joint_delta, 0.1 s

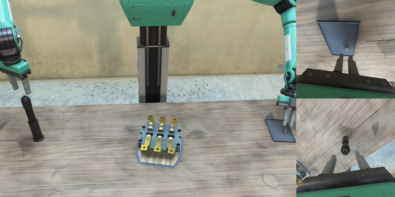R joints 59 93 -79 112 -97 71 -129, 407 -546 269, 0 0 -100, -50 -86 0, 58. L joints -24 72 -17 91 -97 17 156, 424 575 53, 53 -16 -83, 31 95 2, 15. Torso joints 798. Camera 1298 -93 864, -80 4 -60, 5 100 0

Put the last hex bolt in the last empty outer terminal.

L514480495476515505480500
